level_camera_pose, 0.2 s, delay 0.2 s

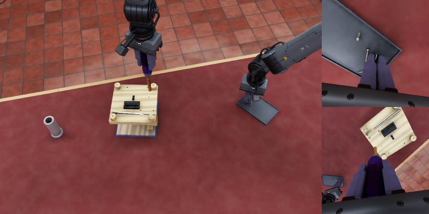R -71 723 636, 0 100 0, -89 0 46, 29. L 324 1060 723, -1 100 1, -94 -1 33, 7. Base. Camera 1078, -3 84 55, 100 4 0
R482681409500600500411500546029 L581765431499600501406499533007 B500500500

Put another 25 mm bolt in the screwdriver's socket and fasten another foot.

R482677402500600500411501546019 L581765431499600501406499533008
